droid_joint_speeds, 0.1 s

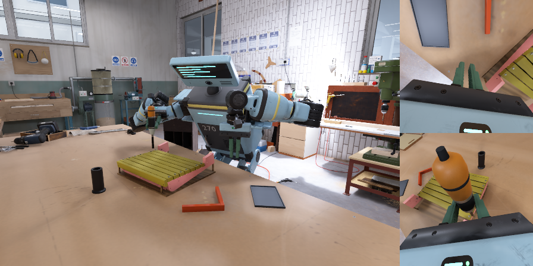R joints 98 43 -44 138 -129 86 46, 513 -118 948, 71 42 -56, 51 -86 0, 34. L joints 133 61 -83 108 -83 102 68, 498 327 885, 1 0 -100, 34 -94 0, 11. Torso joints 262. Base. Camera 1240 719 1153, -78 -59 -22, -60 80 0

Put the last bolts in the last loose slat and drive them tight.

[0.01, -0.08, -0.05, 0.02, -0.06, 0.06, 0.06, 1.00, 0.00, 0.00, 0.00, 0.00, 0.00, 0.00, 0.00, 0.90, 0.000, 0.000, 0.000, 0.00]
